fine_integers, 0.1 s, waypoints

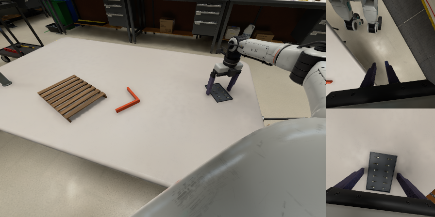R 460 -618 14, 0 0 -100, -30 -96 0, 122. L 386 263 182, 0 0 -100, -26 97 0, 33. Base. Head -32 48. Camera 137 -42 505, 57 -35 -74, -53 -85 0
46044,-61776,1367,-31026,4689,7,12237,38583,26269,18153,4142,-31094,21,3272,0,0,0,-5588,8379

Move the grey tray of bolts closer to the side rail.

46048,-61760,1371,-31088,4625,23,8237,38551,26277,18192,4085,-31091,-1,3272,0,4,5,-5536,8379
